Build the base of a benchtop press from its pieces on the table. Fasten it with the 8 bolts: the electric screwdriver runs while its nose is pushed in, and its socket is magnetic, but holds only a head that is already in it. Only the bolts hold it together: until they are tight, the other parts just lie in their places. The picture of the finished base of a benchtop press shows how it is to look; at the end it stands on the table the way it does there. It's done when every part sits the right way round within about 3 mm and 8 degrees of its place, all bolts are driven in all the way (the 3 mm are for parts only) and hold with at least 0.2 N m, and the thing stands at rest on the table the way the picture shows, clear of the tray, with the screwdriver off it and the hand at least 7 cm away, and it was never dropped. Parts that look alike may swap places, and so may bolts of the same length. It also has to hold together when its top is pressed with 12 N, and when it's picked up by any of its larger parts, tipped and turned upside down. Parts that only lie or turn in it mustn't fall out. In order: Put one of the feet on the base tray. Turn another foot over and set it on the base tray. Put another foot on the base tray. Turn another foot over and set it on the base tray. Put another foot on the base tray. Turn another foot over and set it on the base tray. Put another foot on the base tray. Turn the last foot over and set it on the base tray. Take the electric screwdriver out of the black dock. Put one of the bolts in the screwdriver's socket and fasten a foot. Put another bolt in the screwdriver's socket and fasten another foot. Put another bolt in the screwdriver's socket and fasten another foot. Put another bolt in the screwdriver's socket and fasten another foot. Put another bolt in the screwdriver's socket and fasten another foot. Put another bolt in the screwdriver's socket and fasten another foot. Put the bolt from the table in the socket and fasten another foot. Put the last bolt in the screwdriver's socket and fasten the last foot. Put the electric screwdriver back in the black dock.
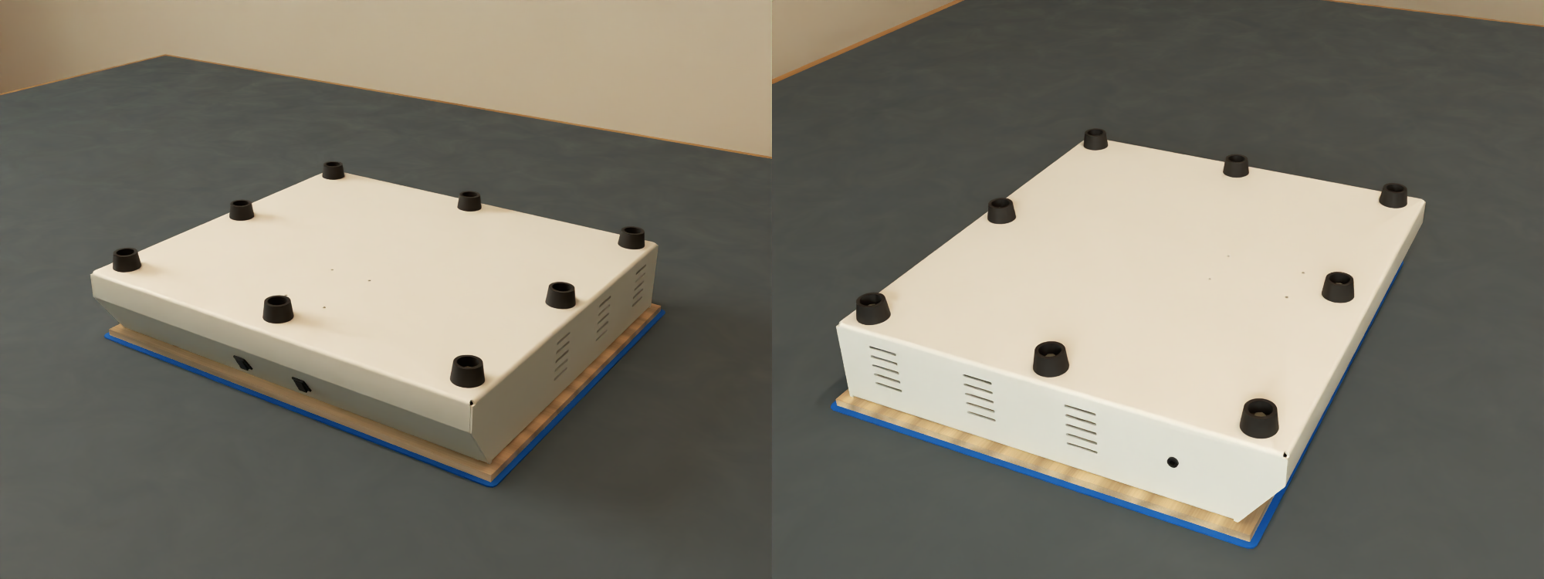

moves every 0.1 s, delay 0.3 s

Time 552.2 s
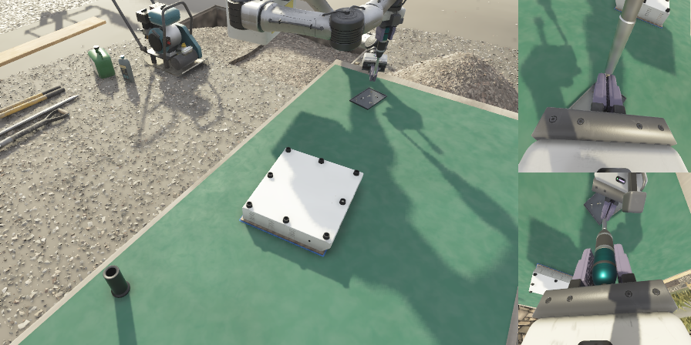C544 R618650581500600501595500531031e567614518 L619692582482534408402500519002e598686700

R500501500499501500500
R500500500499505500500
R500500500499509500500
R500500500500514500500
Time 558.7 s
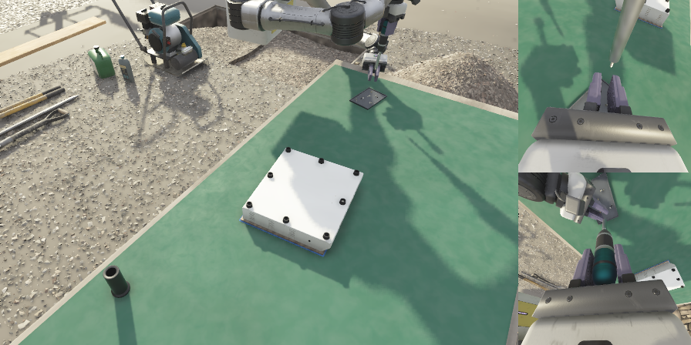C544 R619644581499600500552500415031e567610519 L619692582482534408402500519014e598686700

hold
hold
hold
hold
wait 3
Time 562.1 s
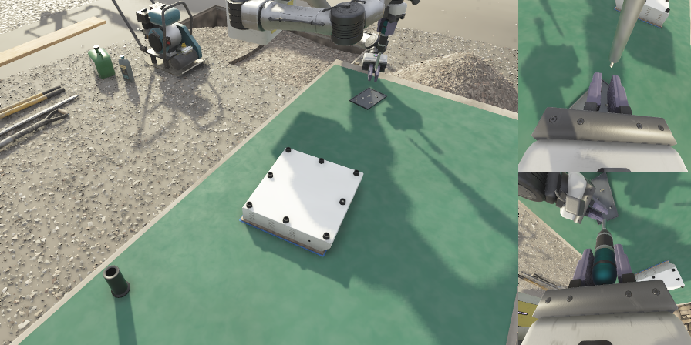C544 R619644581499600500552500415031e567610519 L619692582482534408402500519014e598686700

hold
hold
hold
hold
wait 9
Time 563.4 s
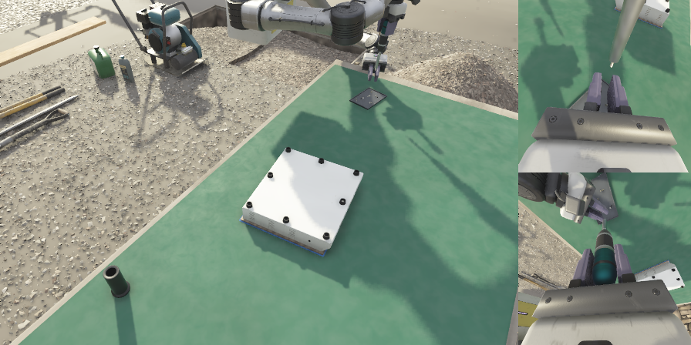C544 R619644581499600500552500415031e567610519 L619692582482534408402500519014e598686700

hold
hold
hold
hold
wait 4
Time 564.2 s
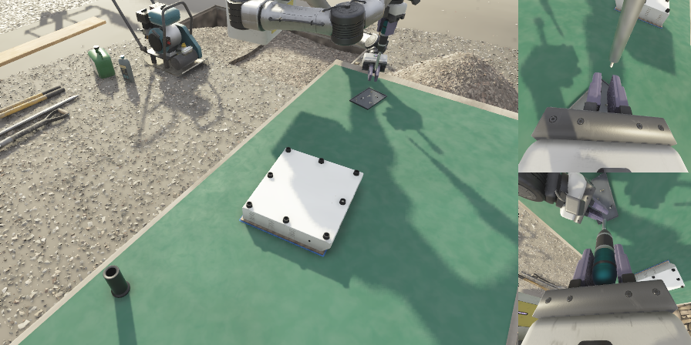C544 R619644581499600500552500415031e567610519 L619692582482534408402500519014e598686700

hold
hold
hold
hold
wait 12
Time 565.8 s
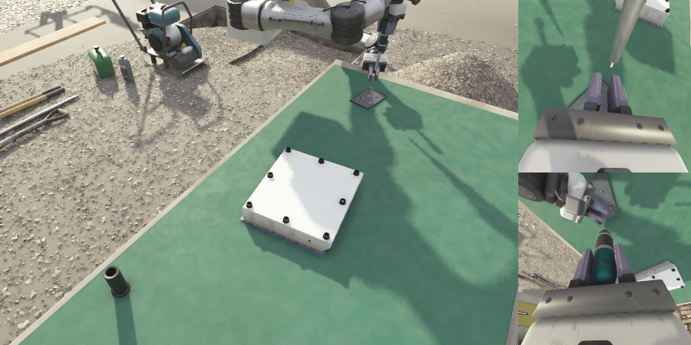C544 R619644581499600500552500415031e567610519 L619692582482534408402500519014e598686700

hold
hold
hold
hold
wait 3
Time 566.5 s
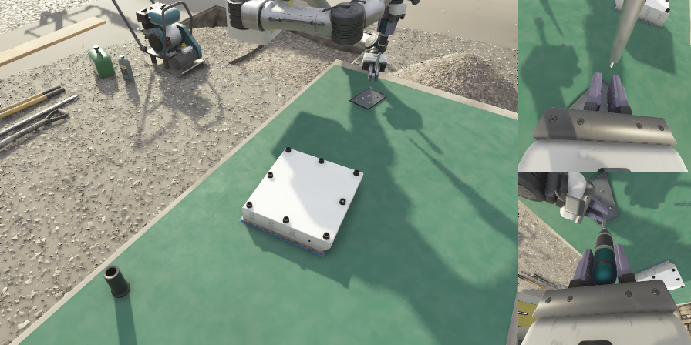C544 R619644581499600500552500415031e567610519 L619692582482534408402500519014e598686700

hold
hold
hold
hold
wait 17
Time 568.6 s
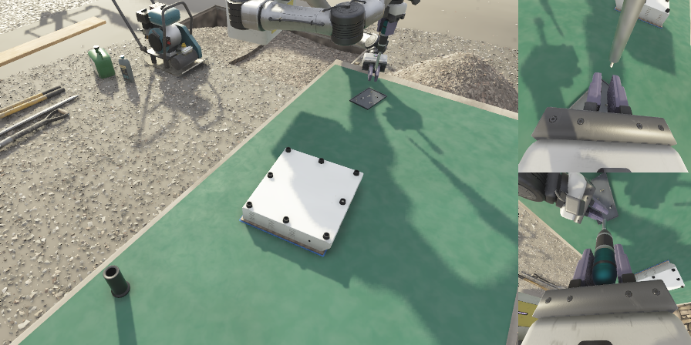C544 R619644581499600500552500415031e567610519 L619692582482534408402500519014e598686700

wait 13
R500498499 L501500503
R499496496500501500500 L503500511
R497494492500502500500 L504500516501502499500
R495497485500503500500 L503502515503507497500
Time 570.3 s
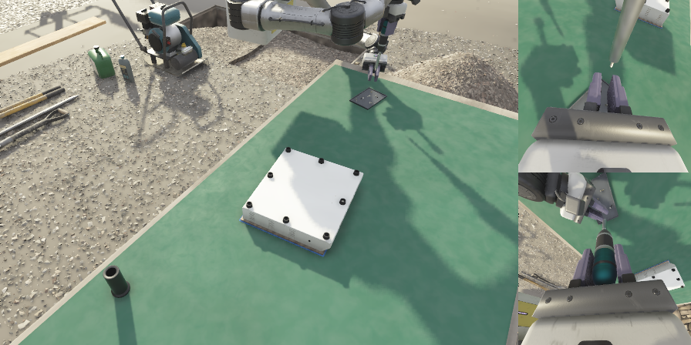C544 R619644581499600500552500415031e567610519 L619692582482534408402500519014e598686700

R493501477500504500500 L502503510506511496503
R491503471500505500500 L502504503508513496500
R490503467500505500500 L501505500508515495500
R489504465500506500500e479501475 L500505499508516495500
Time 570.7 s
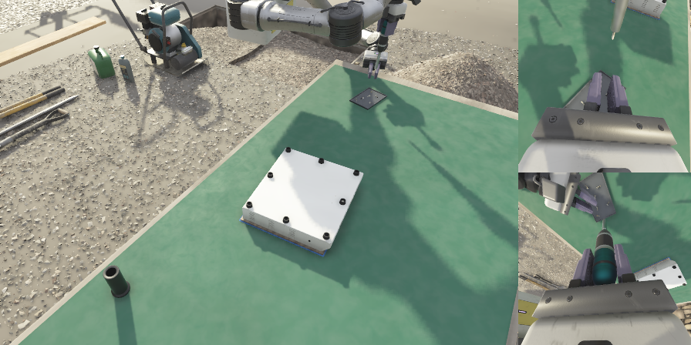C544 R617643576500600500549500413031e565609516 L620693588477538410403502526014e598684704

R488504464500506500500 L501505499509516495493
R488503464500506500500 L501505499509515494500
R488504464500507500500 L501505500508515494500
R488504464500507500500 L501505501508516494500
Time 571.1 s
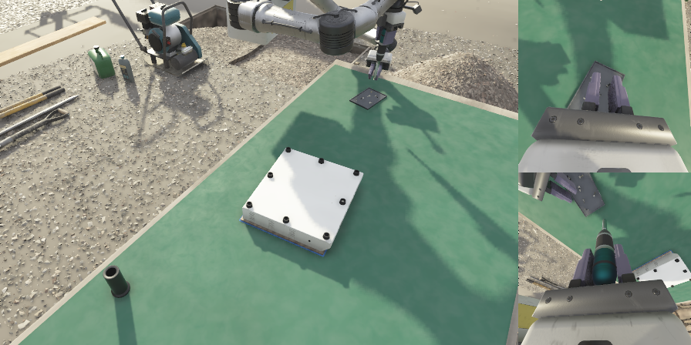C544 R613645562500600500541500409031e557611506 L620695588461550423412504547017e605679699

R488503464500506500500 L501505500508516493500
R488502464500506500500 L502505500507516493500
R488503464499506501500e475500483 L503505500506516492500
R488504464499506501500 L502505500505515491500
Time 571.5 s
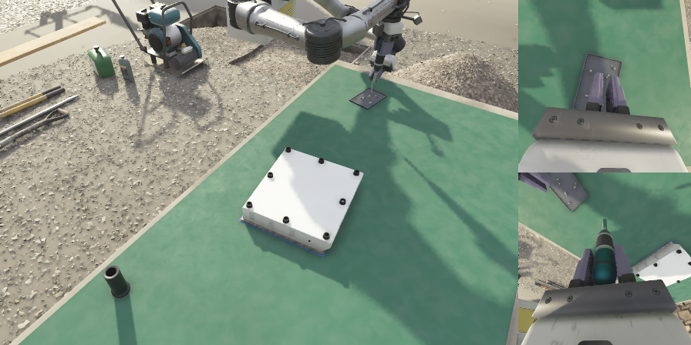C544 R608647546500600500532500405031e547613495 L620697588450563441426504567010e611675691

R488504463500507500500 L502504500505515491500
R488504463500507500500 L503504500504516491500
R488504464500506500500 L504504499504516491500
R488503464500506500500 L503505500503515490500
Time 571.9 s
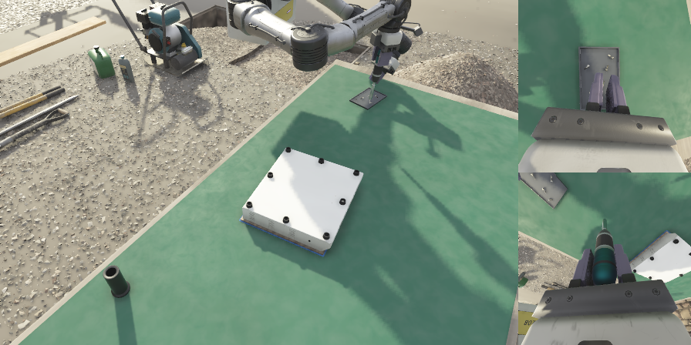C544 R603648530500600500523500403031e536614487 L621700589447574459445505583010e616671684

R488503464500507500500e476500490 L503504500502515490500
R488504464500507500500 L503504500502515490500
R489504464499506500500 L504504499502516490500
R489504464499506500500 L504504499502515490500
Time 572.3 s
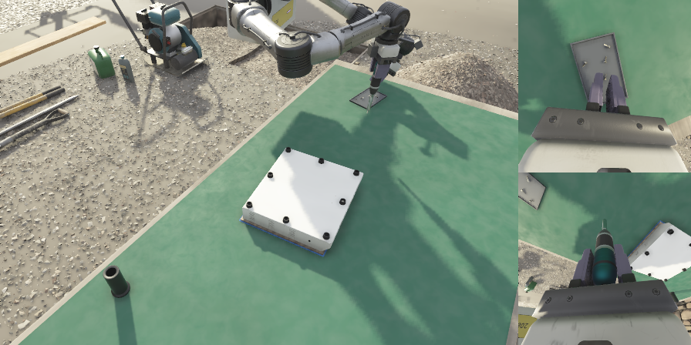C544 R598650514500600500513500401031e525616482 L623702589450583476467507594010e619667677

R488504464500506500500 L504505499502515490500
R488504465500506500500 L504504499502516490500
R488504465500507500500e482499496 L504504498501515490500
R489503465500507500500 L504504499500515490500e503491494
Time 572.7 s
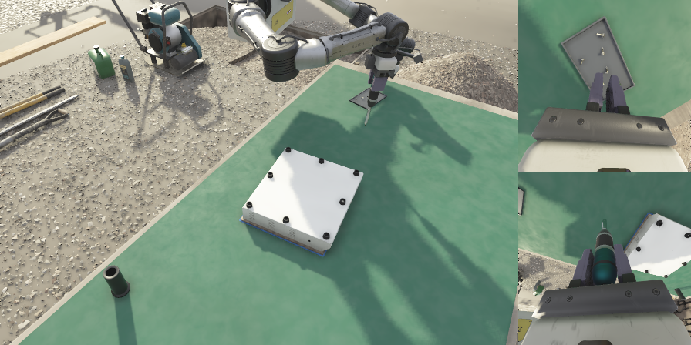C544 R593653497500600500503500400031e515617478 L624704589460591490491507599010e621665672

R488503464500506500500e485501497 L504504499500516490500
R488504463499506499500 L505503497499516490500e502491496
R488505464499506500500 L504505497498515490500
R489502464500507500500 L504502497496515490500
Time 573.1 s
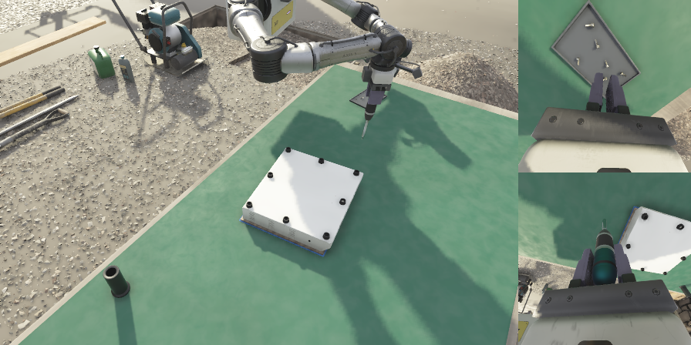C544 R588654482500600500494500400031e508616476 L626705588473596499516505599010e622662668

R489505465500507500500 L504505498496516491500
R489503469500506500500 L505503498496515491500
R491504473500505500500 L504503497495515491500
R493506478499503500500 L504503496494516492500
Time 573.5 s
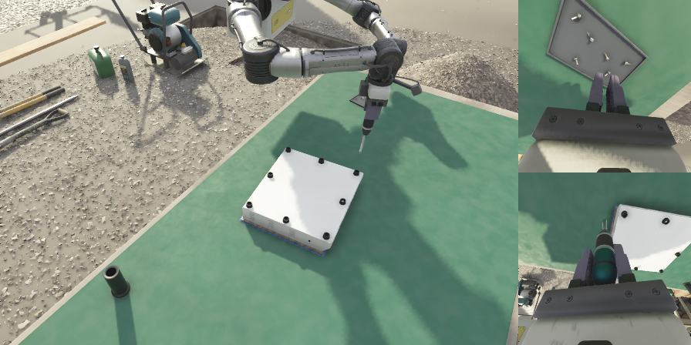C544 R583657466500600500484500401031e502617475 L628707587488599500539504592010e623659667

R495508485499502500500 L505503497494516492500
R497509492 L505503497495515492500
R499507497 L503503497495514492500
R500503499 L503502496495512493500
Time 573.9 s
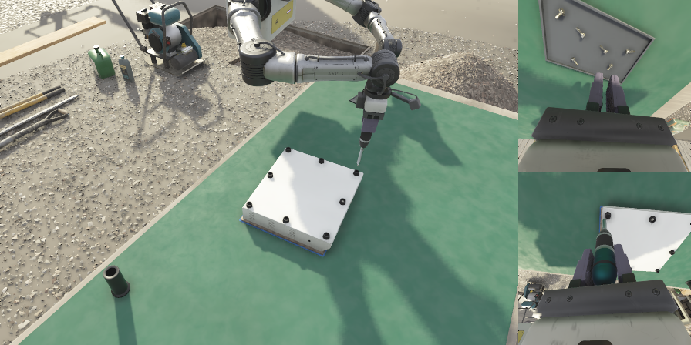C544 R579659455500600500478500403031e500618474 L630709586500600494561504579010e624659669

L502502497496510495500
L502501498497508496500
L502501499498505497500
hold
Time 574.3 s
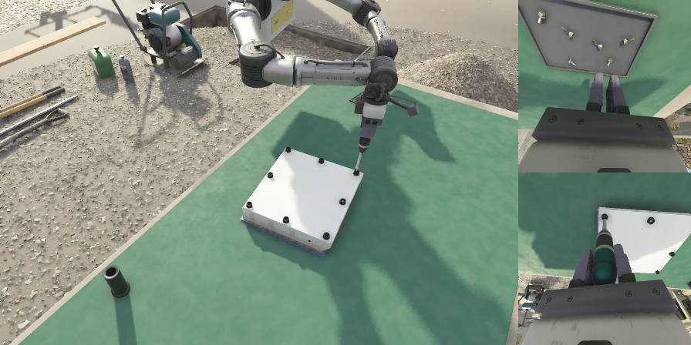C544 R579662453500600500477500403031e500619474 L631710584510599486576502565010e624659672

hold
hold
hold
hold
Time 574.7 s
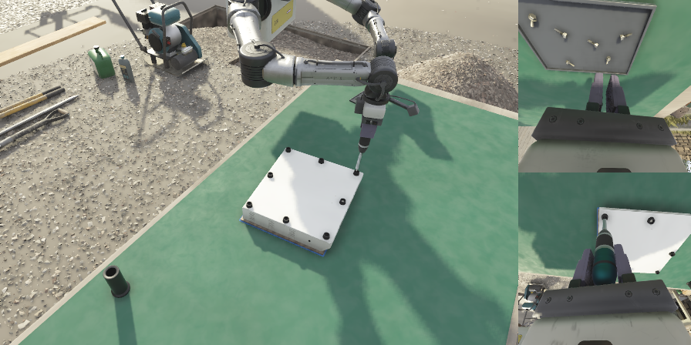C544 R579662453500600500477500403031e500619474 L632710584512598483580500560010e624659673

hold
hold
L500500499500501500500
hold
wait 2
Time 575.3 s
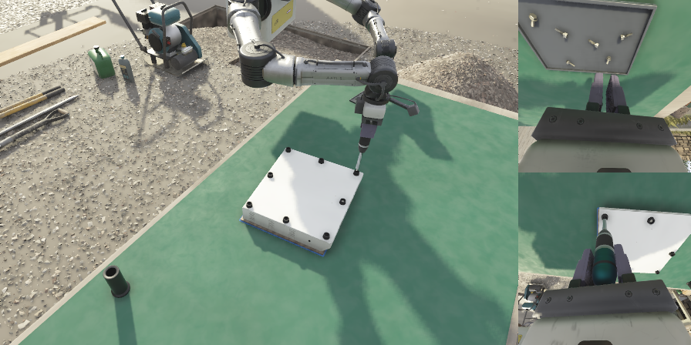C544 R579662453500600500477500403031e500619474 L632710584512598483580500560010e624659673

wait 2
R500500500
R501502499
R501504499
R501503500
R500502500
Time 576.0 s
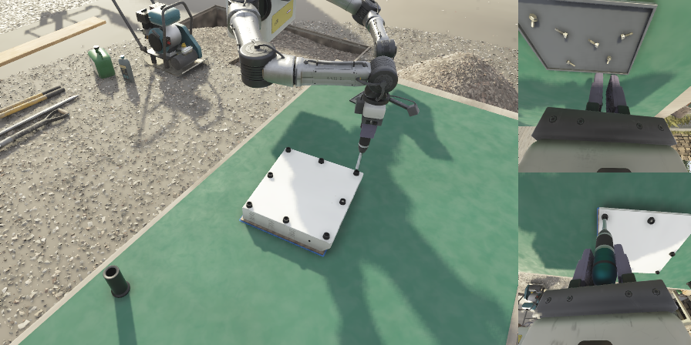C544 R579662453500600500477500403031e500619474 L632710584512598483580500560010e624659673

R500501500
R500501499
R500501499
R500501500
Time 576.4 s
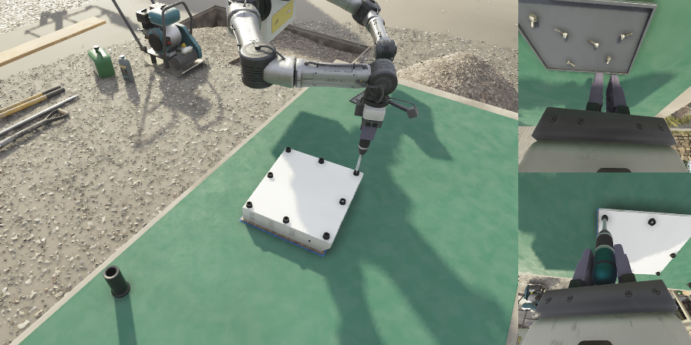C544 R579664453500600500477500403031e500620474 L632710584512598483580500560010e624659673

R500501500
R500501500
hold
hold
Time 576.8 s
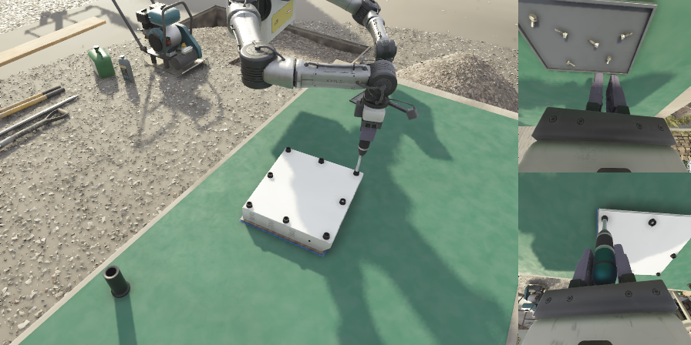C544 R579665453500600499477499403031e500620474 L632710584512598483580500560010e624659673

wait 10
R501499500
hold
R500500500
hold
R500501500
R500501500
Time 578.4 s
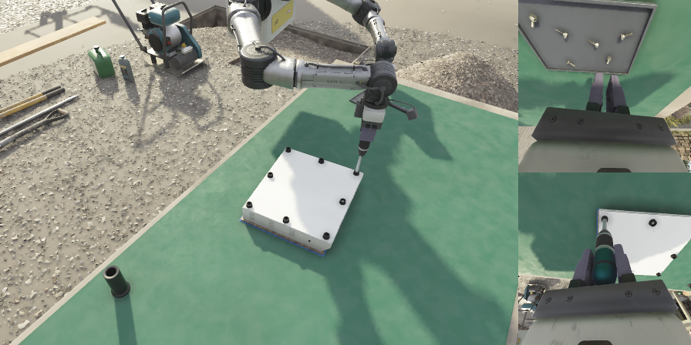C544 R579665453500600500477500403031e500621474 L632710584512598483580500560010e624659673

hold
R500500500
R500501500
hold
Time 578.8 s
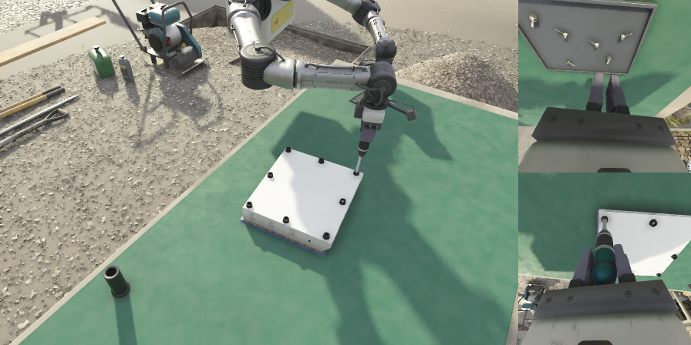C544 R579666454500600500477500403031e500621474 L632710584512598483580500560010e624659673

hold
hold
hold
hold
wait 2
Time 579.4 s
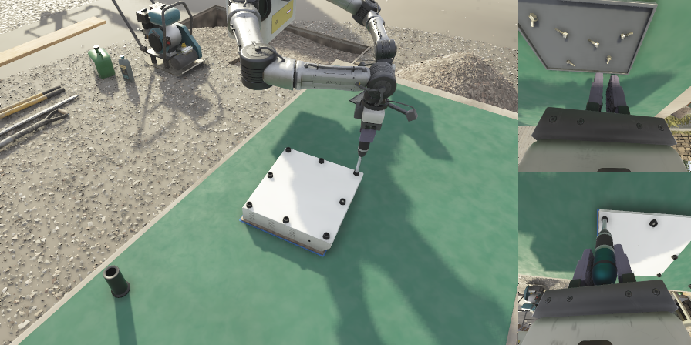C544 R579666454500600500477500403031e500621474 L632710584512598483580500560010e624659673

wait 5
R500501500
R500502500
R500503500
R500505501
R500505501
R499505501
hold
hold
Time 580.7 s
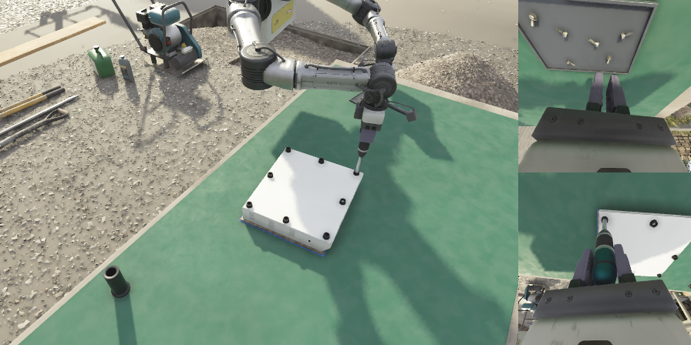C544 R579667454500600500477500403031e500621474 L632710584512598483580500560010e624659673

hold
hold
hold
hold
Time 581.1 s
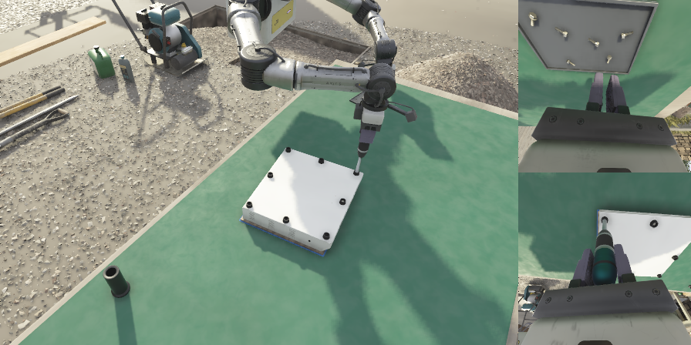C544 R579667454500600500477500403031e500621474 L632710584512598483580500560010e624659673

hold
hold
R499505500
hold
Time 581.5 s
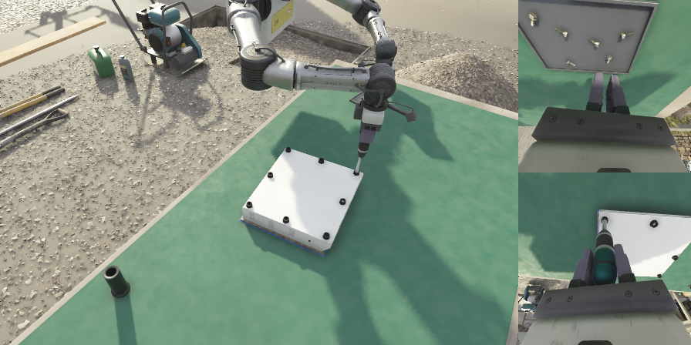C544 R579667454500600499477500403031e500621474 L632710584512598483580500560010e624659673

R500504501
hold
hold
R499504501
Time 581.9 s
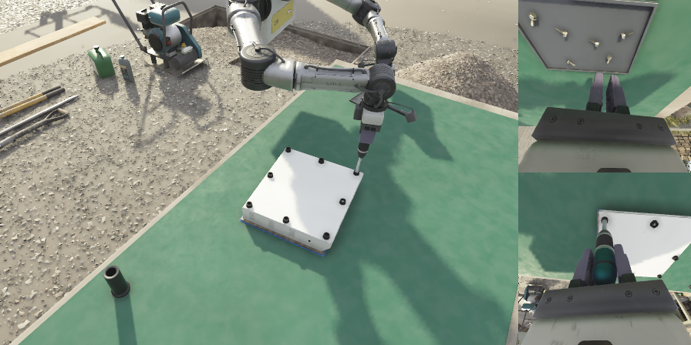C544 R579667453500600500477500403031e500622474 L632710584512598483580500560010e624659673

hold
hold
R500505501
hold
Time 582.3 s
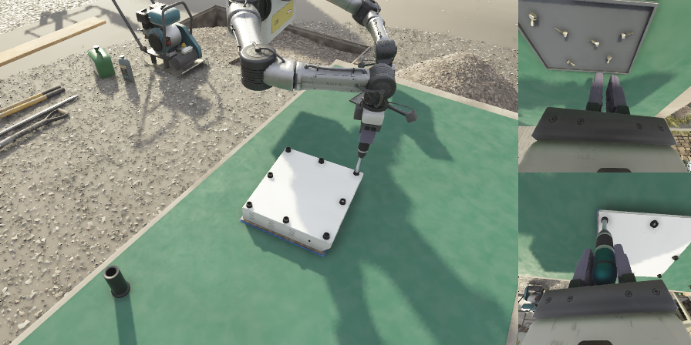C544 R579667454500600499477499403031e500622474 L632710584512598483580500560010e624659673

hold
hold
hold
R499505500
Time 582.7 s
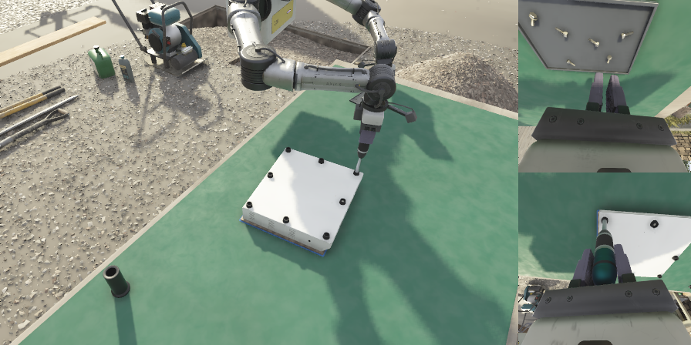C544 R579668454500600499477499403031e500622474 L632710584512598483580500560010e624659673

hold
hold
hold
hold
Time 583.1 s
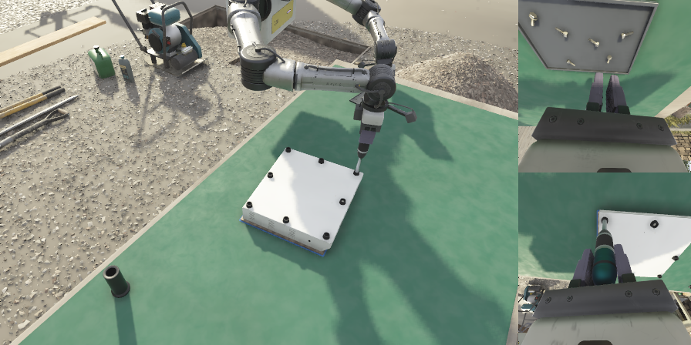C544 R579668454500600500477500403031e500622474 L632710584512598483580500560010e624659673

hold
hold
hold
hold
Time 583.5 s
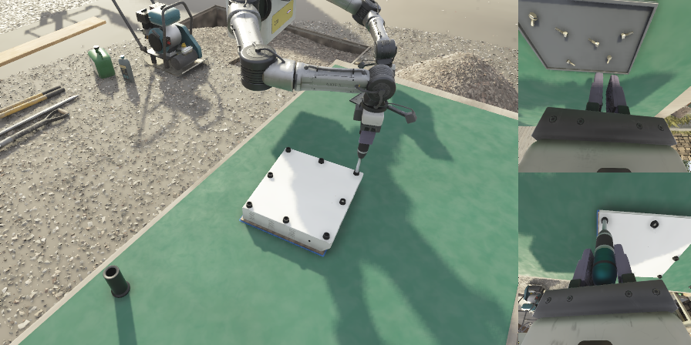C544 R579668453500600500477500403031e500622474 L632710584512598483580500560010e624659673

hold
hold
R499504501500501500500
hold
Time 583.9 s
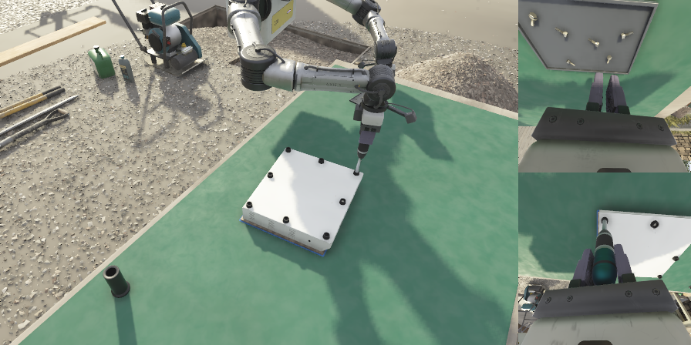C544 R579668453500600500477500403031e500622474 L632710584512598483580500560010e624659673

hold
hold
hold
hold
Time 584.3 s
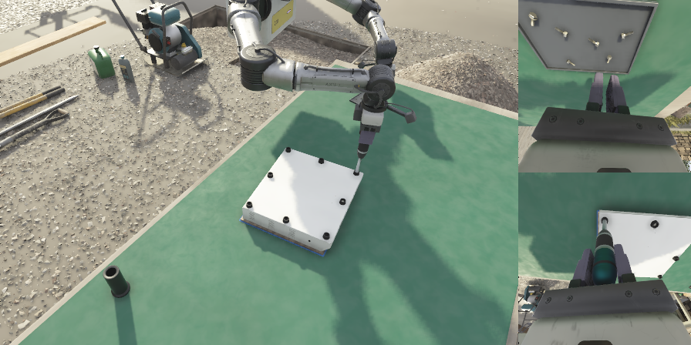C544 R579668454500600500477500403031e500622474 L632710584512598483580500560010e624659673

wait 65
R500501501 L499503501
R500495501 L499509502
R499488501 L499515503
R499480500 L499516502
R500477499 L500514500
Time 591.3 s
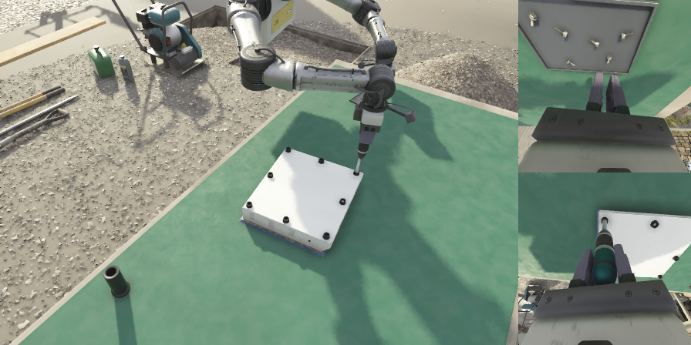C544 R579668454500600500477500403031e500622474 L632711584512598483580500560010e624659673

R501481499 L500510499
R501487500 L500505500
L500502500
hold
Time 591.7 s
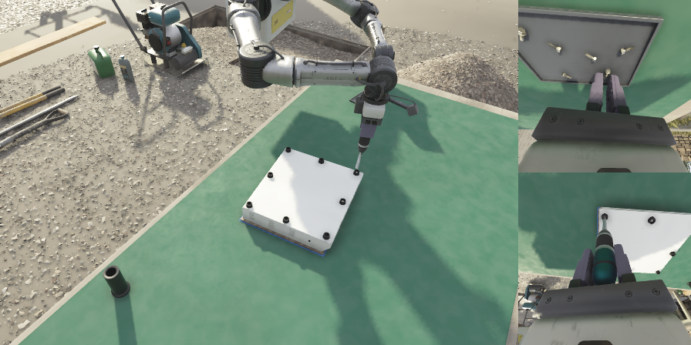C544 R579661454500600500477500403031e500620474 L632717584512598483580500560010e622662673

hold
R500499500
hold
hold
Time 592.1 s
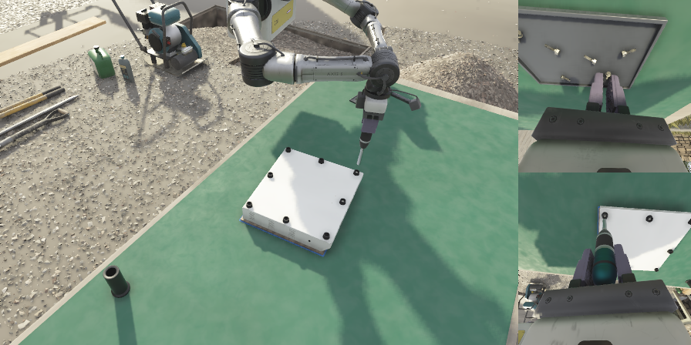C544 R579658454500600500477500403031e500619474 L632718584512598483580500560010e622662673

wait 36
L500502500500500500490
hold
hold
hold
hold
hold
L501500501
L500492501e503493501
